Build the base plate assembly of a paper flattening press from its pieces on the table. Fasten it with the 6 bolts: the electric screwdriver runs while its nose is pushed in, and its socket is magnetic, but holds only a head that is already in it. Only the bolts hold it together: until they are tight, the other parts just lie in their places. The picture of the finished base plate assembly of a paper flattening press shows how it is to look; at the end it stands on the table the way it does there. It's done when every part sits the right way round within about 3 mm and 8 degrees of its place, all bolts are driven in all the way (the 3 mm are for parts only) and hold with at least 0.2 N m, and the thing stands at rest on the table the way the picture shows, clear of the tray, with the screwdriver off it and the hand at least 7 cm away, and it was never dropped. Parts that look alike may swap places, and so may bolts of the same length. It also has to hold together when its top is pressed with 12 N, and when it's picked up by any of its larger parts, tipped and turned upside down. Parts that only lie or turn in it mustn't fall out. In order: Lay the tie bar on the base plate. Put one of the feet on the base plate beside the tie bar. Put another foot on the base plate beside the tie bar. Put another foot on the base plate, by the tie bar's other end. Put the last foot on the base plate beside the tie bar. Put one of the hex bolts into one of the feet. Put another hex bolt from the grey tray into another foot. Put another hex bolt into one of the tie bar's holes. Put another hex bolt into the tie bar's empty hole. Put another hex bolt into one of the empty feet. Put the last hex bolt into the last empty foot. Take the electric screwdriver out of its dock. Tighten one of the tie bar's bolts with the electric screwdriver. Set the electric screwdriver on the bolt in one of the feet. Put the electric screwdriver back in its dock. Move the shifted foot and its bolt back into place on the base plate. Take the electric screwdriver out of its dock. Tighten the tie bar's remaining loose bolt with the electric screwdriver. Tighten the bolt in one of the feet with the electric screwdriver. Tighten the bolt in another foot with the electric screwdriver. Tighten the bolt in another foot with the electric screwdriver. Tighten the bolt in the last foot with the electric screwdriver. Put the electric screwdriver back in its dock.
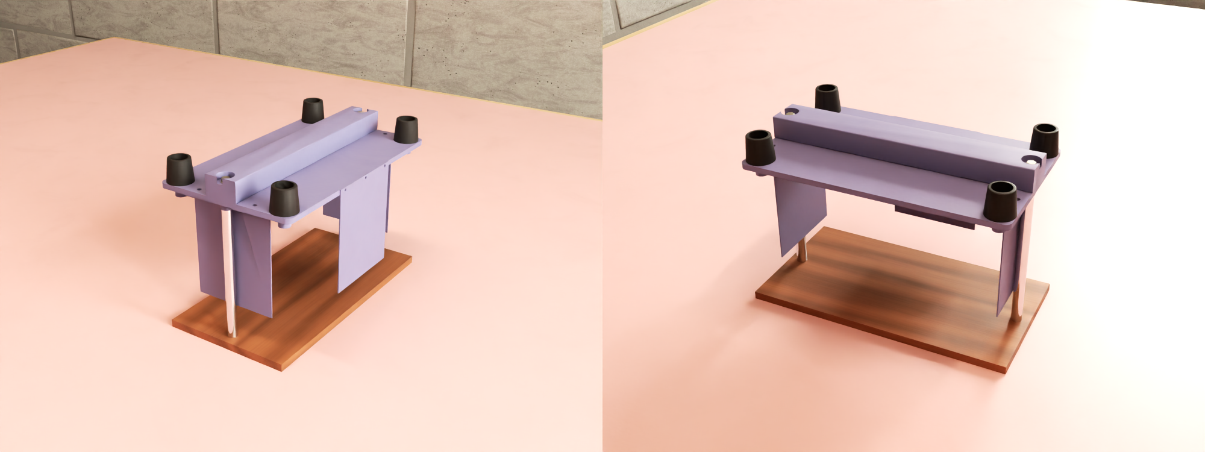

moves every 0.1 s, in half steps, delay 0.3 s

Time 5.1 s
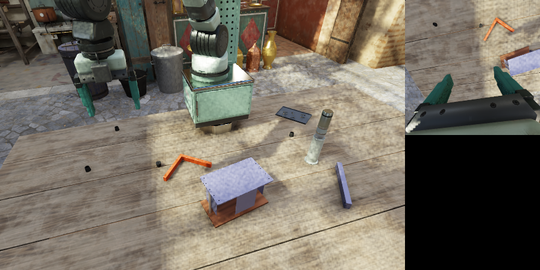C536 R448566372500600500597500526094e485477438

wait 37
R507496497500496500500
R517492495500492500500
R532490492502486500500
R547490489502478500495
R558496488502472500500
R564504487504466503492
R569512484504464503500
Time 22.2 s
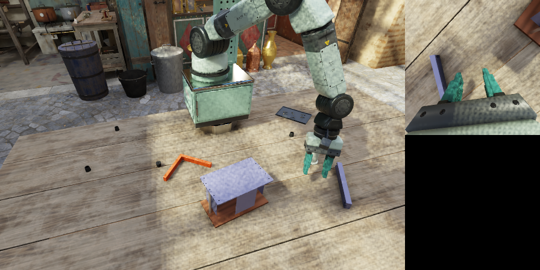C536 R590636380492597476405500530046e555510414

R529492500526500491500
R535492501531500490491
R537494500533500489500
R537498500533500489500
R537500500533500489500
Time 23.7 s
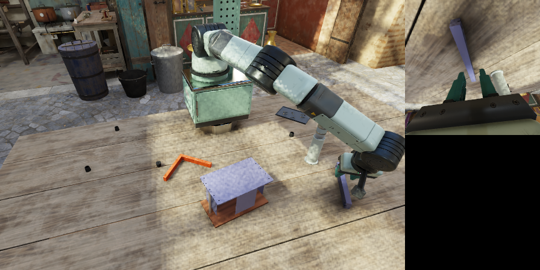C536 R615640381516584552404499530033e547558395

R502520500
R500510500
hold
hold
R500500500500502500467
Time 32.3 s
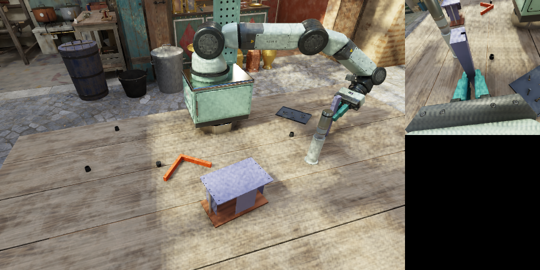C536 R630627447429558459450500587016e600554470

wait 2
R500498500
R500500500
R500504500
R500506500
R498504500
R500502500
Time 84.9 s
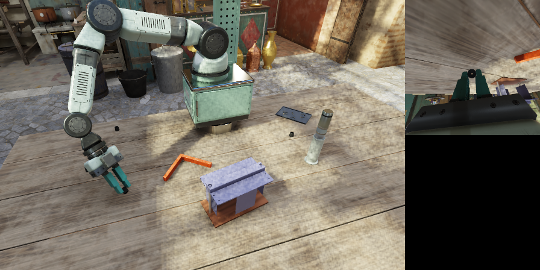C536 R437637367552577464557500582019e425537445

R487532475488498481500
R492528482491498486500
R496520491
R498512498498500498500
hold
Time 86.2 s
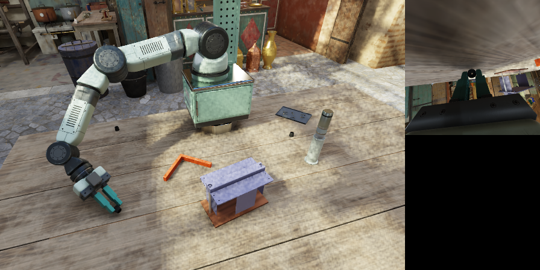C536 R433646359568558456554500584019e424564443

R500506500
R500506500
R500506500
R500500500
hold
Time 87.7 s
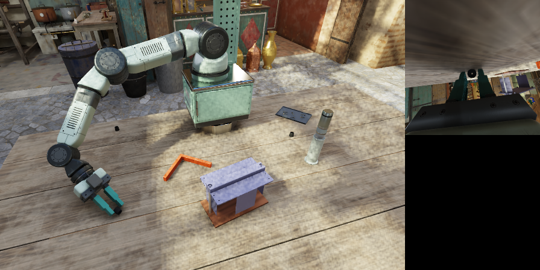C536 R433647358568558456554500584027e425565442

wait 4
R500498500500500500503
R500494500
R500486500500500500510
R500480500503500505500
R500480502506500509504
R500484502511500517500
R500490500515500524500
R501494496519500528500
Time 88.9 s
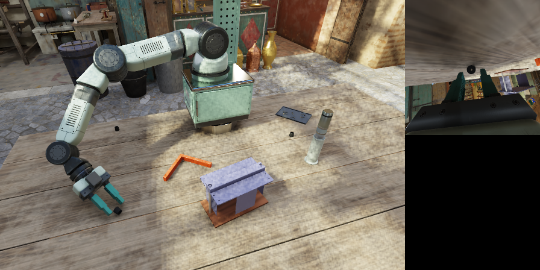C536 R433645358568560456554500584037e424562442

R500498498520500531500
R500500498520500531500
R498500498520500531500
R500500500520500531500
R500500500520500531500
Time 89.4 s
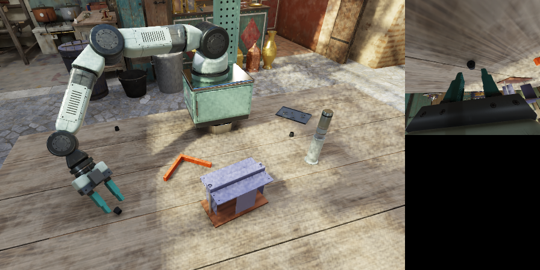C536 R433642358552579467554500584041e427545437

R500500500520500531500
R500500500520500531500
R500500500522500531500
R502498500522500531500
R502498498520500533500
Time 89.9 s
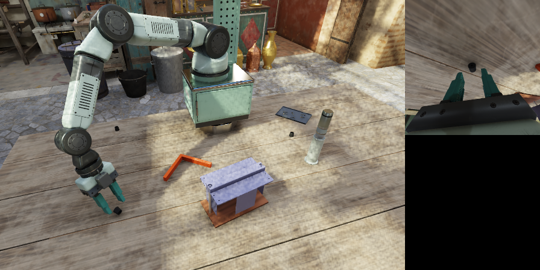C536 R432642358523596485555500584041e443528420

R502500500520500531500
R502498498520500531500
R502498498520500531500
R502500498522500533500
R502502500522500533500
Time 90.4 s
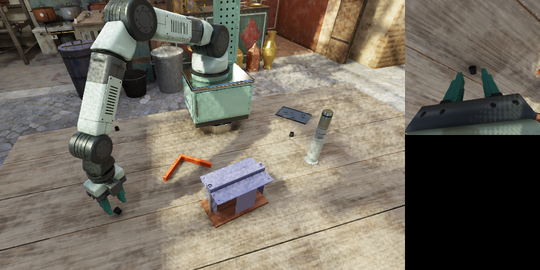C536 R433642358497600502555500584041e459524408

R502500498520500531500
R500500498520500531500
R502500498522500531500
R504500499522500531503
R504502499520500533500
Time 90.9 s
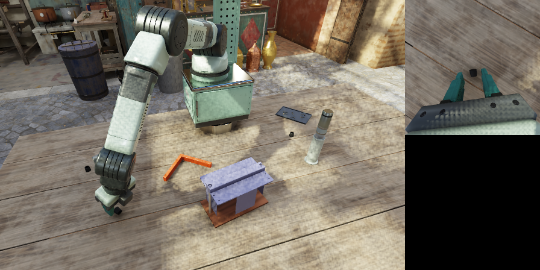C536 R433642358467592521555500584041e480529396

R504504501520498533500
R502508500522498531495
R500510498520500531493
R500510498517500526500
R500510498514500521500
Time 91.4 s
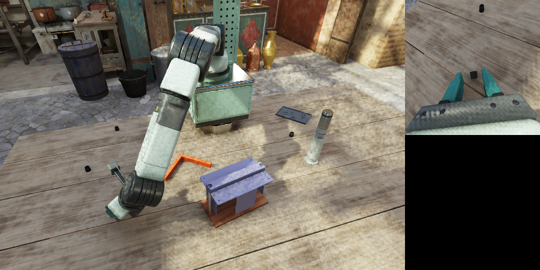C536 R434642358442573537554501584044e496543389

R500506500511500517500
R502504502506500509500
hold
hold
hold
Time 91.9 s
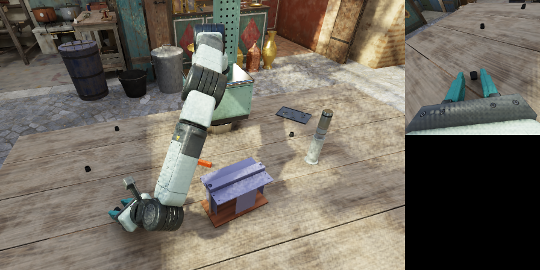C536 R434644357428551546554500584037e502562388

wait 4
R500500500500500500503
R500502500
R498504500500500500497
R498506502500500500497
R497506504
R497508504500500500497
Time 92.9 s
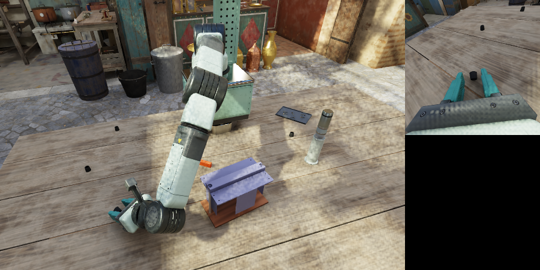C536 R434645357427550547554500584040e502563388

R495508503500500500497
R496508501
R498508502500500500497
R498506502500500500497
R498506502500500500497
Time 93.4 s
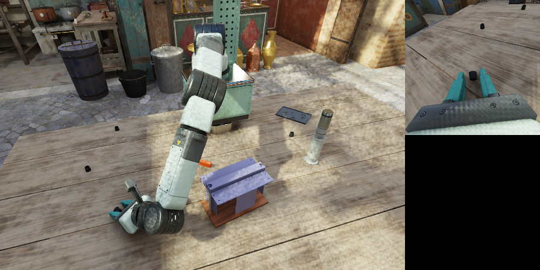C536 R433646358427550547554500584033e501565388

R498506502500500500497
R498506502
R500500500
hold
hold
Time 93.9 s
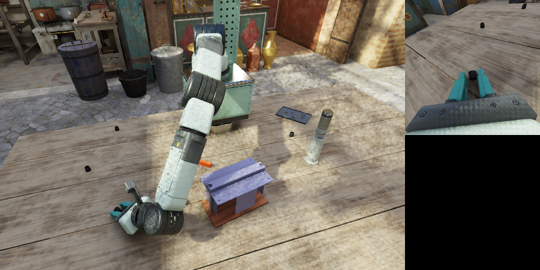C536 R433648358427550547554500584027e501566388

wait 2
R500500500500500500497
hold
R500500500500500500497
hold
R500500500500500500497
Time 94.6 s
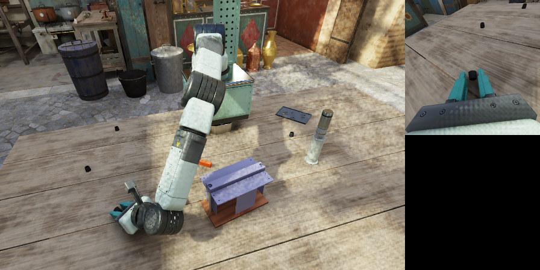C536 R433648358427550547554500584024e501566388

hold
R500500500500500500497
hold
R500500500500500500497
hold
hold
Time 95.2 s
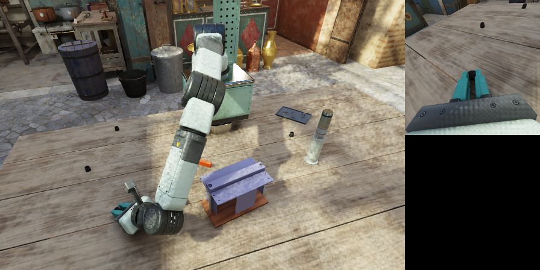C536 R433648358427550547554500584017e501566388

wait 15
R500494500
R502484500
R509470496497500495500
R518456492494500491500
R534444485489498483500
R549442482485498476500
R555448483483500472500
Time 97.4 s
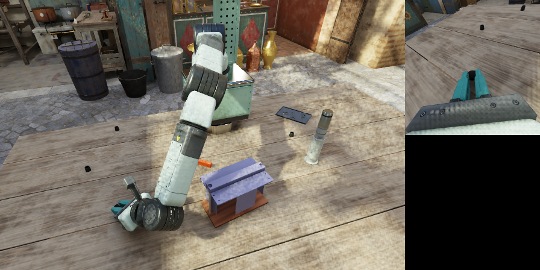C536 R435641357429554546554500584017e502557387

R556454485482500470500
R558458488480500469500
R558460488480498469500
R559464490482498468500
R559466492482500468500
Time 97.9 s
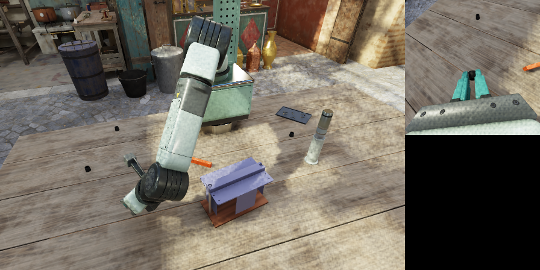C536 R450628353446577534553501585017e504529391

R557470490480500469500
R560472486480498467500
R562474488482498468500
R559474492482500468500
R557476491480500467500
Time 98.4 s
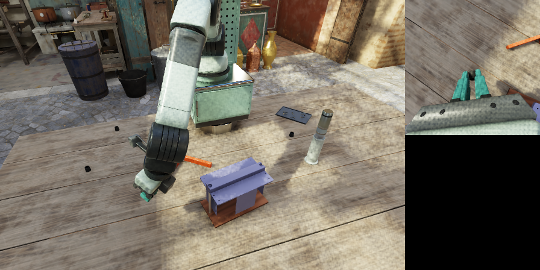C536 R466618350471594517552500586017e499510400

R557476490480498467500
R557480491482498468500
R556482495482498468500
R556484495480498467500
R557488493482500468500
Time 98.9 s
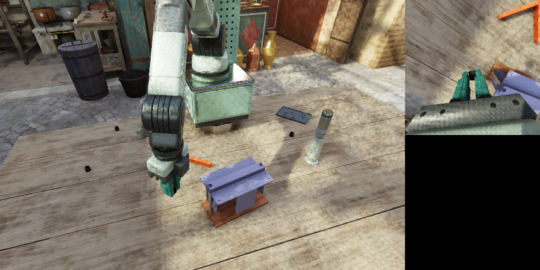C536 R481613348498600501551500586017e492501407

R557488493482500468500
R554492497482498468500
R553502499482498468500
R551512499482498470500
R543520501485500474500
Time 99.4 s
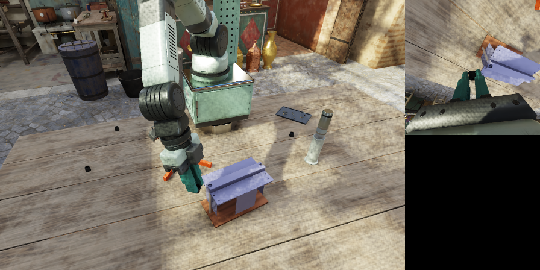C536 R497609346528595484550500587017e480497414

R532526503488500479500
R522524503493500486500
R510518502497500493500
R502510500
hold
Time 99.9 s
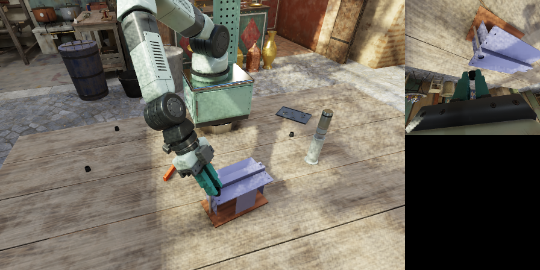C536 R508613347549583472549500587017e463505417

hold
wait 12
R502502500
R502506500
R500508500
R500508500
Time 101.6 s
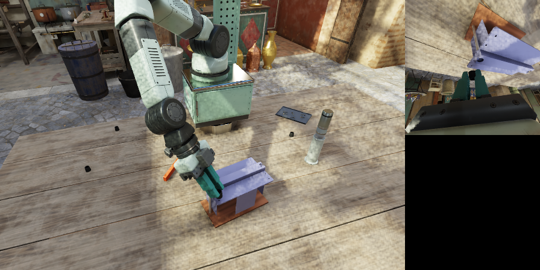C536 R509615347550582472549500587017e460508417

R500510500
R500512500
R500510500
R500508500
R500508500
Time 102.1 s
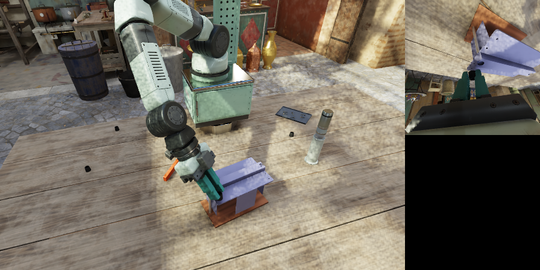C536 R509618347550582472549500587017e460510416

R500508500
R500508500
R500506500
R500500500
hold
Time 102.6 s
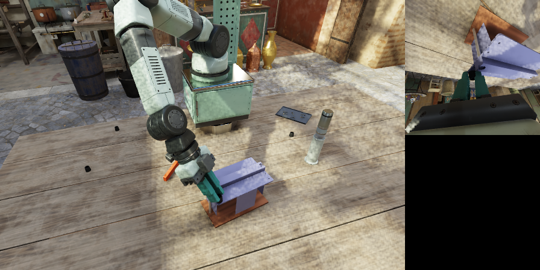C536 R509620347550582472549500587017e459512415

hold
hold
hold
hold
R500500500500500500510
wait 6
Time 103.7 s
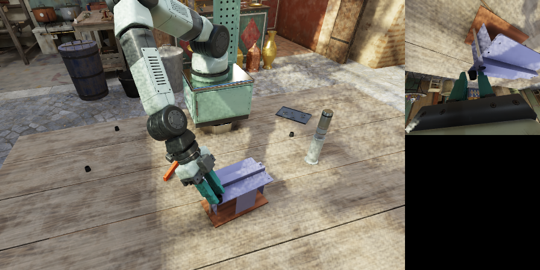C536 R509620347550582472549500587027e459512415

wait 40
R500494500
R500486500
R489470502502500502500
R476458505503500505505
R457456511506502509500
R437462519509502514504
R419474524510502519500
R406488529512504521500
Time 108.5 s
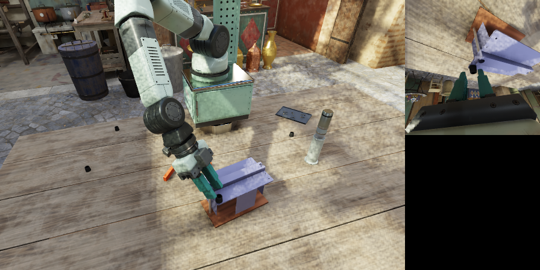C536 R505613347548584473549500587029e462504419

R403500535514504523500
R398504536515502524504
R398508536515502524500
R398512538515504524507
R402514539515504524500
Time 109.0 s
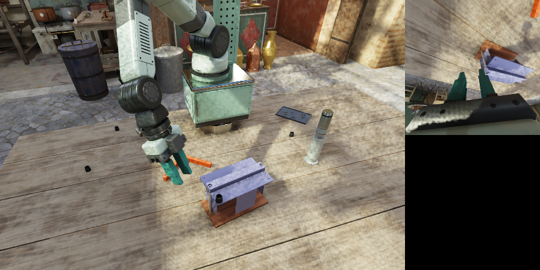C536 R482608355530593482552500585031e466495424

R404516539514504523500
R405520542514502523500
R403520545515502524504
R407518546515504524500
R408518548515504524500
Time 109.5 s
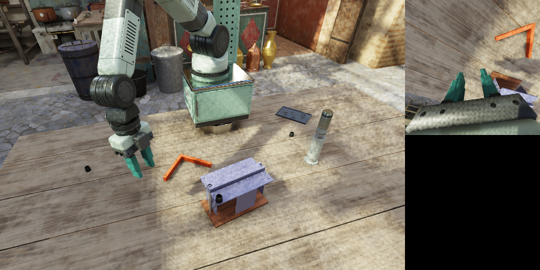C536 R457611365511599493555500584038e467495424

R410520551515504524500
R410524551515504524504
R418526550516502522500
R419528555516502522500
R421530557514504521500
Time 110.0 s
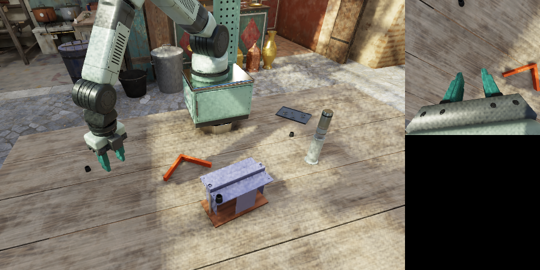C536 R430616378489599508557500582042e467498420

R423534557514504519504
R427544558514502519500
R433552557513502517500
R445552548511502515500
R458546536508502512500
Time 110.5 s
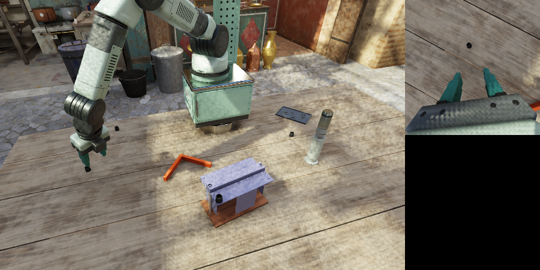C536 R406626395470592523560500580050e464510413

R475536523505500507500
R487526514
R497512504
R500504500
hold
